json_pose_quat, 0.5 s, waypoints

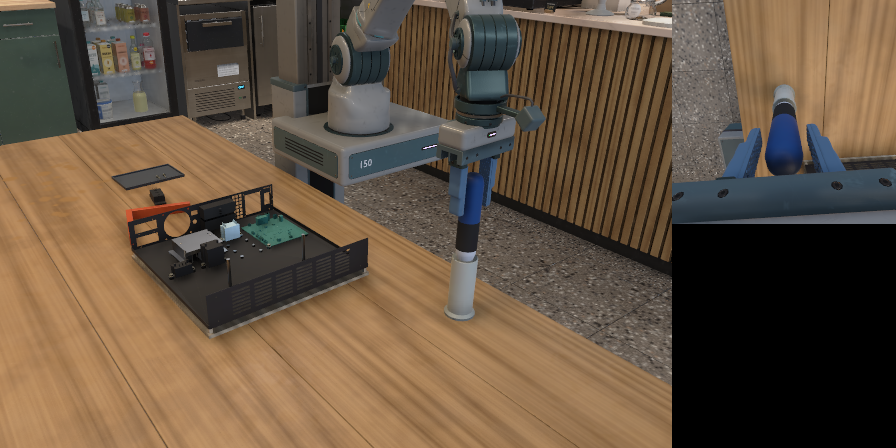R 611 -230 952, 1 0 -100, 4 -100 0, 48. Base. Camera 1146 -868 1304, -72 54 -43, 59 80 0
{"arm": {"position": [0.611, -0.230, 0.952], "rotation": [0.001, 1.000, 0.018, 0.003], "gripper": 0.048}, "base": [0.000, 0.000, 0.000]}

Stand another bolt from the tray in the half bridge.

{"arm": {"position": [0.607, -0.232, 1.019], "rotation": [0.000, 1.000, 0.013, 0.003]}}
